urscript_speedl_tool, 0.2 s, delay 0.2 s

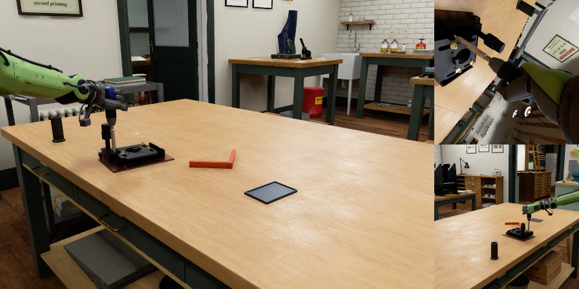R -264 193 1094, 82 16 54, -56 17 81, 0, tips 36 61 104, 19 34 72, 6 34 72, -9 29 68. Base. Camera 389, 0 29 96, 100 1 0

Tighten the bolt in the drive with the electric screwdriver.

speedl(in_tool([0.006, 0.001, 0.000, 0.01, 0.00, -0.02]), a=5)
rq_move(255)
set_thumb([0.000, 0.000, 0.000])
set_index([0.000, 0.000, 0.000])
set_middle([0.000, 0.000, 0.000])
set_ring([0.000, 0.000, 0.000])
set_base([0.000, 0.000, 0.00])
